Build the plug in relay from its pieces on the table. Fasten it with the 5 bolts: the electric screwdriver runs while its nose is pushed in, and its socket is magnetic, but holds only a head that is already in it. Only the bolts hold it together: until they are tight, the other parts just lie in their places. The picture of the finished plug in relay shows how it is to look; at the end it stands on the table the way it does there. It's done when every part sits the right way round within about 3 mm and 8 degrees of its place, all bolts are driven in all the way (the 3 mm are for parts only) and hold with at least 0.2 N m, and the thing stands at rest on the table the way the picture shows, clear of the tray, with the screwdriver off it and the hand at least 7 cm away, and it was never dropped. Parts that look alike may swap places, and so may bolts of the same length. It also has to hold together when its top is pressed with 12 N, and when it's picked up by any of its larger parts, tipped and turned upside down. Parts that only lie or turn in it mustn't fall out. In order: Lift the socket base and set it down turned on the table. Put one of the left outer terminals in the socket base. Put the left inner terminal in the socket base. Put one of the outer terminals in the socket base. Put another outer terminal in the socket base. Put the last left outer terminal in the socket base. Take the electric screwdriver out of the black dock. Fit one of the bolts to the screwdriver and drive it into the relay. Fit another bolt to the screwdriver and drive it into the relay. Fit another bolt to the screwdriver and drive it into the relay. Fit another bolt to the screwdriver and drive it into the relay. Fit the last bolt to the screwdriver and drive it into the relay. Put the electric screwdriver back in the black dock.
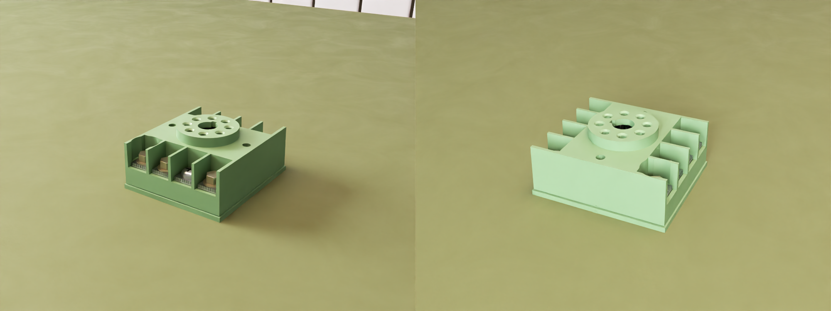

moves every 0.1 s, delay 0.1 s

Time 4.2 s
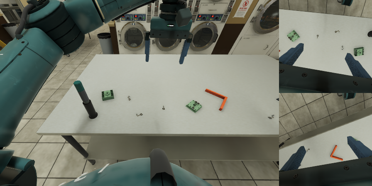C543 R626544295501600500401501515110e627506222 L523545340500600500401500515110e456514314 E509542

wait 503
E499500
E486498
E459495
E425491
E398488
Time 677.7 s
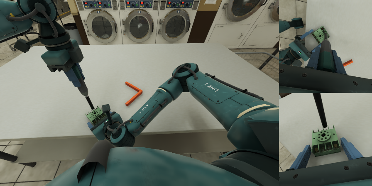C546 R452610314434546560568501574078e543560326 L446564324502600500499500600029e392527273 E483546

R515483485 L503473497e504474496
R515480488 L507470491e505473494
R513478493500501500500 L513468484e506470492
R514475504499505498500 L514473482
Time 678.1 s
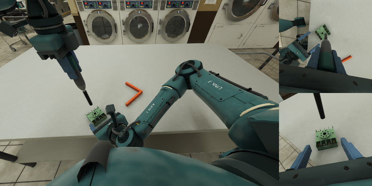C546 R459602308434546560568501574078e546557327 L448553321502600500499500600029e394516271 E483546

R517471517497510496500 L512477484e505478493
R520476527495513495500 L509484488
R523483534495514494494 L507489492
R526491537494515494500 L503494496
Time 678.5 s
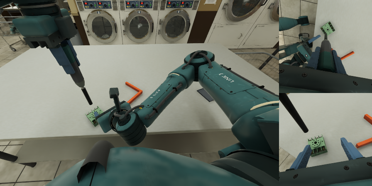C546 R467591317447553566578500562078e551550328 L453544315502600501499499600029e396507268 E483546

R528496536493515494489 L501497499
R531499534493514493500
R534501533492513493494
R536504531491512493500e529489496
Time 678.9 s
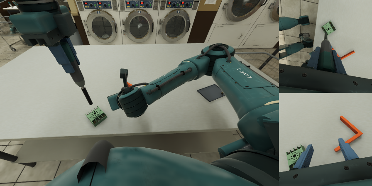C546 R478589331465563570589498546066e562544328 L454543314502600500499500600029e396507268 E483546

R536506529492512494495 Le500498499
R537508526492512494500
R538509524491511494495
R540511521490511494500
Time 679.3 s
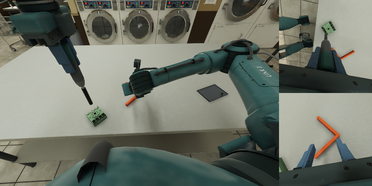C546 R494592344485574565595494530055e575541326 L454543314502600501499499600029e396506268 E483546

R541510517490510495495
R543510515490510496500
R545510515491510496495
R545510513491509496500
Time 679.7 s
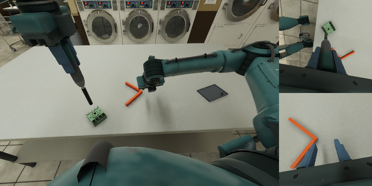C546 R514597353501585553598490514041e587541322 L454543314502600500499500600029e396506268 E483546

R546509511490509496495
R546508509490509497500
R546508508491509498495
R546507506491508498500
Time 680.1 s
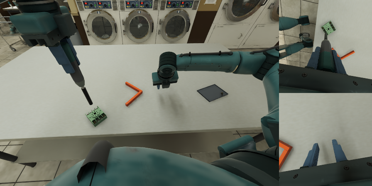C546 R535601358512592538599486502031e598541315 L454543314502600500499500600029e396506268 E483546

R546505505490508498494
R547504503491508499500
R548504501491508500495
R548502499492508500500
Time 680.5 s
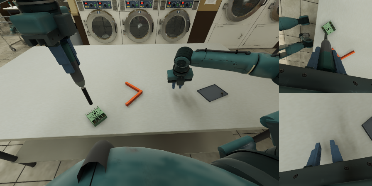C546 R556603360517596523598484492020e607541308 L454543314502600500499500600029e396506268 E483546

R548500498492508501497
R549498497492507502500
R548498497493507502500
R547496497494507502500
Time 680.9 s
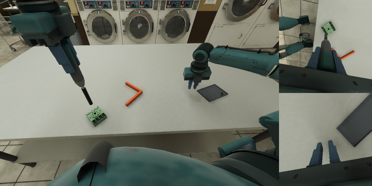C546 R577603359517598509597485483016e616541298 L454543314502600500499500600029e396506268 E483546

R547494497495506503500
R547492497496506504500
R546491498496506504500
R546490498497505505500
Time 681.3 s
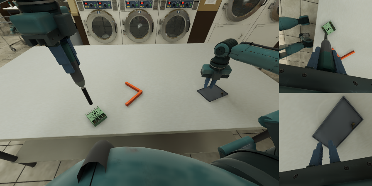C546 R598601358512599500596489475016e621540290 L454543314502600500499500600029e396506268 E483546

R545489497499505506500
R540493498501504505500
R533500499501502505500
R522511500501501504500
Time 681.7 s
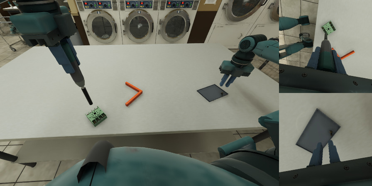C546 R616597357503600499595496469016e625540284 L454543314502600501499500600029e396506268 E483546

R513521500
R506522500501500500500
R501516500
R500509499
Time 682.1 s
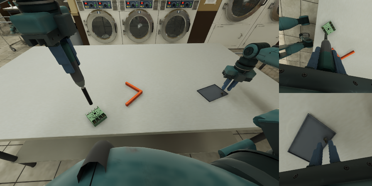C546 R621605357500600500595499468016e625540282 L454543314502600500499500600029e396506268 E483546

hold
hold
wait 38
R500501501
R501505504
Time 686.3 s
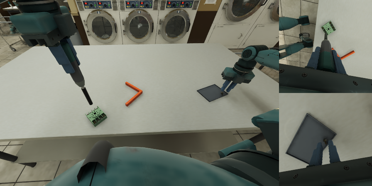C546 R621606356501600500595499468016e625541282 L454543314502600500499500600029e396506268 E483546

R502509507500501501500
R502511506
R500510503
R500507501
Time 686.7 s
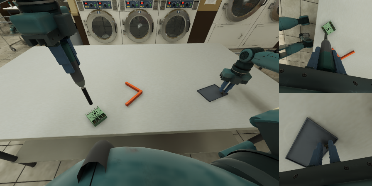C546 R622610359500600500595500468016e624541285 L454543314502600500499500600029e396506268 E483546

R500505501501501501500
R500504501
R501503500500500500500
R500502500
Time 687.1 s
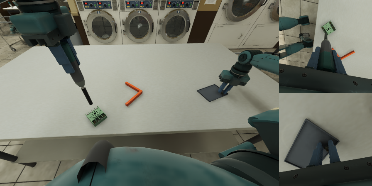C546 R622613359499600500594501467016e624542286 L454543314502600500499500600029e396506268 E483546

R499502500
hold
R500501500
R500501500500500500496
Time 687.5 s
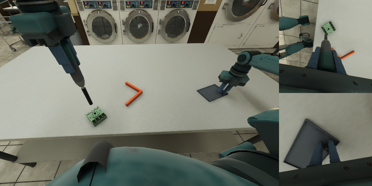C546 R622613359499600500594501467016e623542286 L454543314502600500499500600029e396506268 E483546

hold
R500500500500500500496
R500499500500500500497
hold
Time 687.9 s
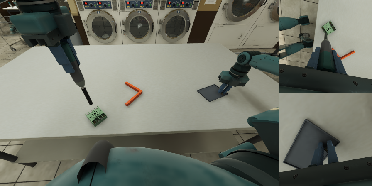C546 R622614359499600500594501467011e623542286 L454543314502600500499500600029e396506268 E483546

R500500500500500500497
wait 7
R500497500
R500491500
R498489503
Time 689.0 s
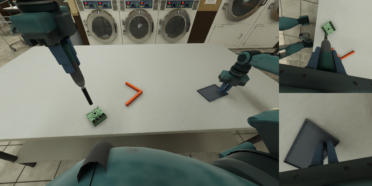C546 R622613359499600500594501467011e623542286 L454543314502600500499500600029e396506268 E483546

R495491510
R493495515
R493500515
R494503510
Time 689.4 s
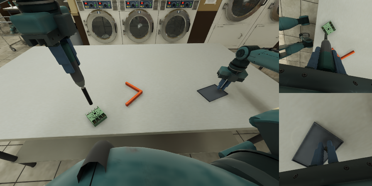C546 R620609364499600500594501467011e622542289 L454543314502600500499500600029e396506268 E483546

R496506506
R498506503
R499506501
R499505500
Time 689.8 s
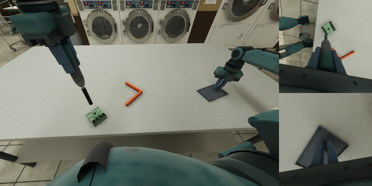C546 R618612366499600500594501467011e620543292 L454543314502600500499500600029e396506268 E483546

R499504500
hold
R500501500
R500501500
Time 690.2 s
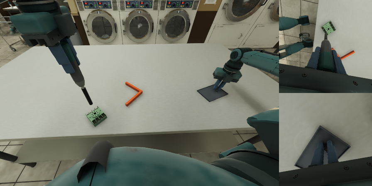C546 R618613366499600500594501467011e619543293 L454543314502600500499500600029e396506268 E483546

R500501500
hold
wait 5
R500500500500500500505
hold
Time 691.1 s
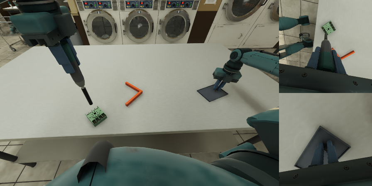C546 R618614366499600500594501467011e619544293 L454543314502600500499500600029e396506268 E483546

hold
hold
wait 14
R500494500
R500488500
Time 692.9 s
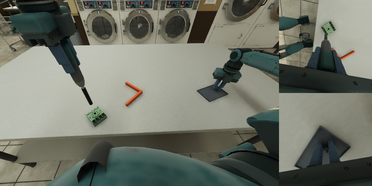C546 R618614366499600500594501467016e619544293 L454543314502600500499500600029e396506268 E483546

R501484499
R500484498500500500497
R498485493500500500507
R496486488
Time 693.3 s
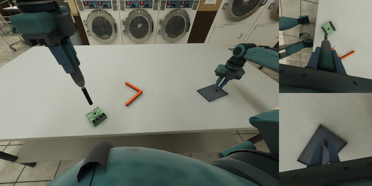C546 R618607366499600500594501467013e620542292 L454543314502600500499500600029e396506268 E483546

R496494489
R497502492
R498508496
R499508499
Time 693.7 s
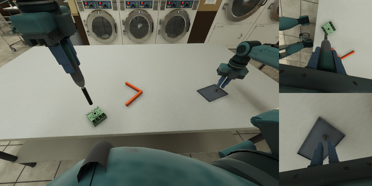C546 R616604362499600500594501467013e623541287 L454543314502600500499500600029e396506268 E483546

R500505500
hold
hold
hold
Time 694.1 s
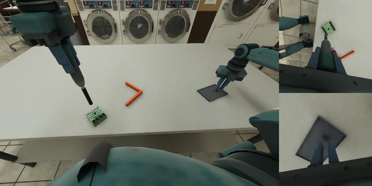C546 R616607361499600500594501467013e623542287 L454543314502600500499500600029e396506268 E483546

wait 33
R500501500
R500505499
R500509498
R500510498500499500500
R500509499
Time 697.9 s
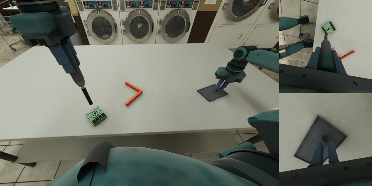C546 R616609361499600500594501467013e623542287 L454543314502600500499500600029e396506268 E483546

R500507500
R500505500
R500504500
R500503500
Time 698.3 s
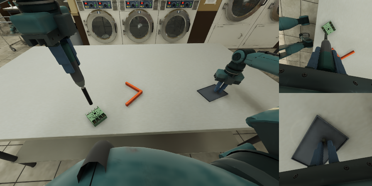C546 R616612361499600500595501468013e623542287 L454543314502600500499500600029e396506268 E483546

R500502500
R500502499
hold
hold
